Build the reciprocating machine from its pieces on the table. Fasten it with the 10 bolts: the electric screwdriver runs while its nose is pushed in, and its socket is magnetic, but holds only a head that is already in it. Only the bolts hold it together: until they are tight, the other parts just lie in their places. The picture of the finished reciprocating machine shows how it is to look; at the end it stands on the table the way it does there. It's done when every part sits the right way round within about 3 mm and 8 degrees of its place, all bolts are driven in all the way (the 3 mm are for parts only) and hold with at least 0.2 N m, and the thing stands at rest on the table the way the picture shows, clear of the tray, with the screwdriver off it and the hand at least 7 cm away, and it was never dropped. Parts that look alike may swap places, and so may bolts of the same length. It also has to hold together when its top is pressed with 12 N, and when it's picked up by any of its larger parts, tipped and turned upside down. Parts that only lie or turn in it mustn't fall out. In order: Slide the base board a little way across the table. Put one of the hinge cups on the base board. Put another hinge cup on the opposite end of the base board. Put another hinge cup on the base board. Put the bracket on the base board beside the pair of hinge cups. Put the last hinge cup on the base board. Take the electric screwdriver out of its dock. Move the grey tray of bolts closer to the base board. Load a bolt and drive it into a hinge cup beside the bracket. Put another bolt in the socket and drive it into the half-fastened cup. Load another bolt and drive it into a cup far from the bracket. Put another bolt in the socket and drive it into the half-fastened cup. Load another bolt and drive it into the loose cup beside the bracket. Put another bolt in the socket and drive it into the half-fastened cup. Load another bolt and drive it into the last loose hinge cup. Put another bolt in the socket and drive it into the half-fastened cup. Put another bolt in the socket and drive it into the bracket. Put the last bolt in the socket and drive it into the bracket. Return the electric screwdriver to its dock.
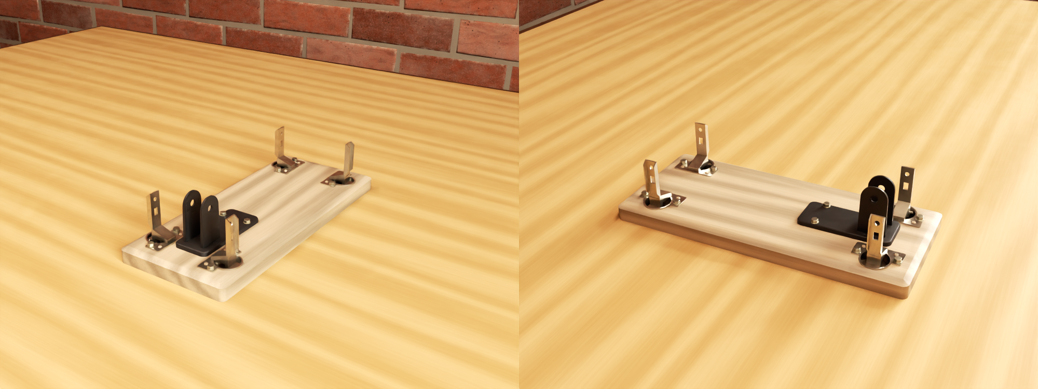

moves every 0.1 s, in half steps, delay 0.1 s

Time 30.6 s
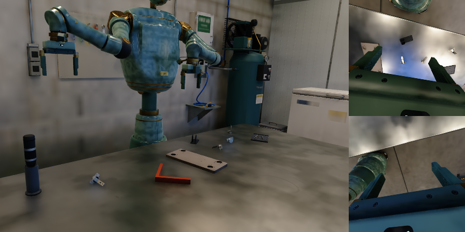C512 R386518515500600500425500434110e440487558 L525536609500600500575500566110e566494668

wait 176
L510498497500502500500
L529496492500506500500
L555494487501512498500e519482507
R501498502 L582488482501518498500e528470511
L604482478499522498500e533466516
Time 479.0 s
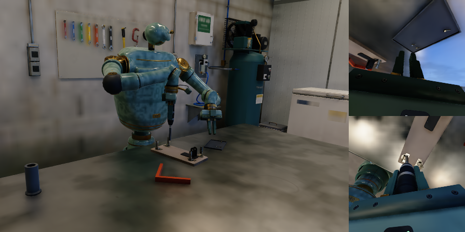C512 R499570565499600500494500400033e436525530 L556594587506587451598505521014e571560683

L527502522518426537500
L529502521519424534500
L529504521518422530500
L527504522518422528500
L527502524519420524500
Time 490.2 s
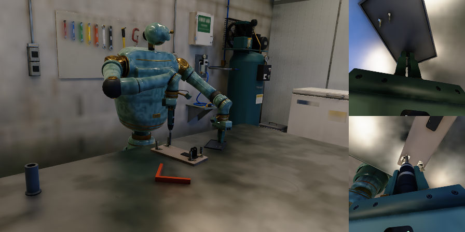C512 R499576565499600501494501400033e436530531 L570609598500600501449499586007e572556670

L500502500500500500505
hold
hold
L500502500
hold
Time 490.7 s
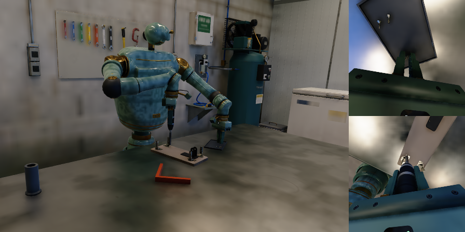C512 R499576565499600500494500400033e436530531 L570610598500600501449499586011e572556670

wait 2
L503500503
L507500504
L512500507
L513500509
L508502508
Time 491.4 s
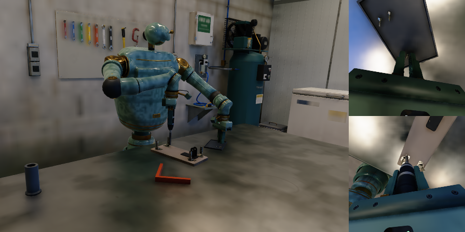C512 R499576565499600501494501400033e436530531 L571610599500600501449499586012e572556671

L505502505
hold
hold
L501502502500500500489
hold
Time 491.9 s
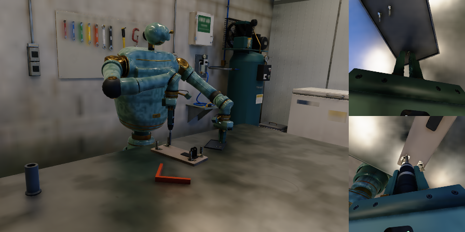C512 R499576565499600501494501400033e436530531 L572610599500600500449500586012e572556672

hold
hold
hold
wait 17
R501500502 L501498502
R501502502 L501488502
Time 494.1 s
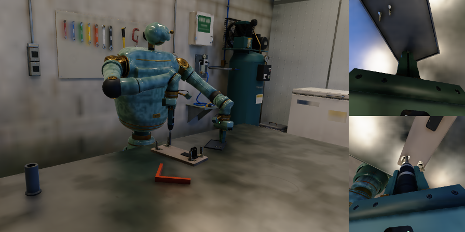C512 R499576565499600501494500400033e436530532 L572610599500600500449500586002e572556672

R498504501 L498476499499506498500
R498508501 L493466496498516499500
R499508502 L487466491494532502500
R501512502 L482470488490550501500
L475478484487566499500e493512506
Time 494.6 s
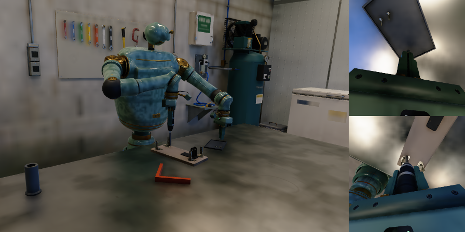C512 R499578565499600500494500400033e436531532 L570603598500600497466503594002e574553673

R500508500 L470490481485578498500
L470496479482584494500
L468496480479586491500
L468494480480586489500
L468496480480586487500
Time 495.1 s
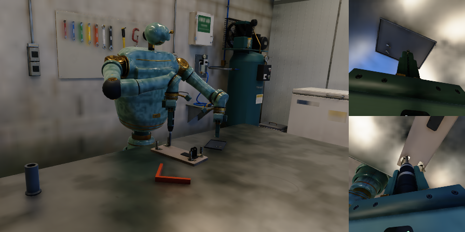C512 R499578565499600500494500400033e436531532 L563600593497599483533517593002e572557674

L467496478479586483500
L467494478478584481500e485518506
R498506501 L470494479478582479500
R498508501 L468496480477582475500
L468496480476582471500
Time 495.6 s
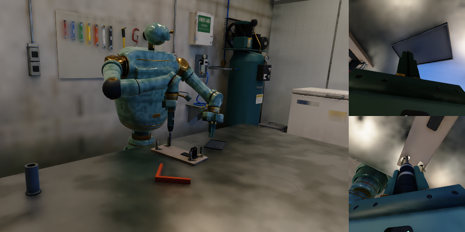C512 R499578565499600500494500400033e435531532 L554599588493594467592519535002e568561676

R501506502 L468496480475582469500
L470494479475580467500
Re499514502 L470492479474578466500
L468492480473578462500
R500508500 L468492480473576460500
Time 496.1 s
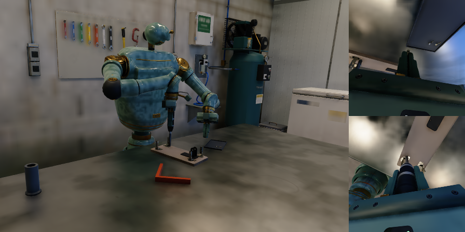C512 R499578565499600500494500400033e436532532 L545597582489587453591489460002e567563677

L468492480472574458500
L468494480472572456500
L468494480471570452500
R501508502 L468492482470568450500e498500501
L468490482471566448500
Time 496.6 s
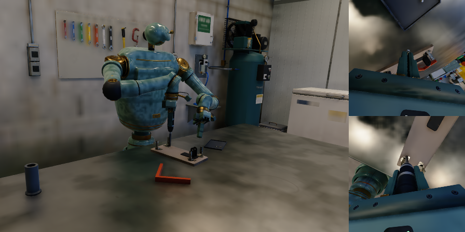C512 R499579565499600500494500400033e436532532 L536596576486578439532445423002e567564677

L470492481471566446500
R500508500 L470494479468564444500
L470494479468560444500
L470492481468558442500
L470492481469556438500
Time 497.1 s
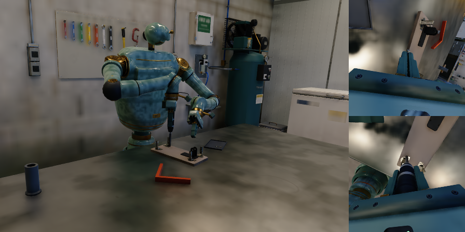C512 R499579565499600500494500400033e436532532 L528594571483567428454430446002e568562676

L470492479468554436500
L468492480468552436500
L470494481468548436500
L472500481469542440500e495500483
L473512476474536451500
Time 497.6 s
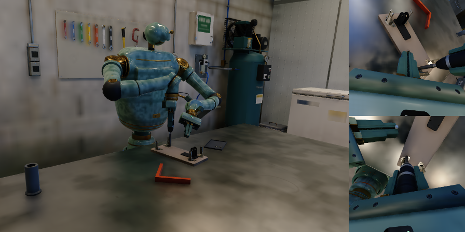C512 R499579565499600500494500400033e436532532 L519592565481555418405467500002e569559670

L476524471482526463500
L482536470487514476500
L488544470493506489500
L491544475
L495536483500500500500
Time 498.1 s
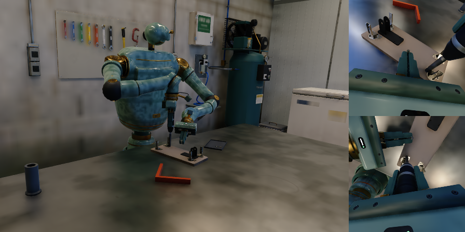C512 R499579565499600500494500400033e436533532 L514600557479547414403500524002e565562664

L499524490
L500512494
L501510498
hold
hold
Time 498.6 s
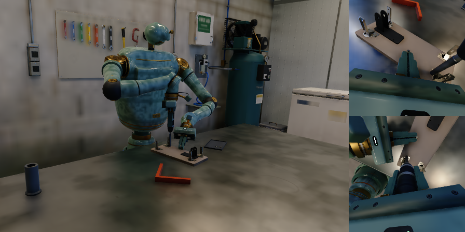C512 R499579565499600500494500400033e436532532 L513604554479546414403500524002e561564662

hold
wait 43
R500504500
R500500500
R500490500
R500478500
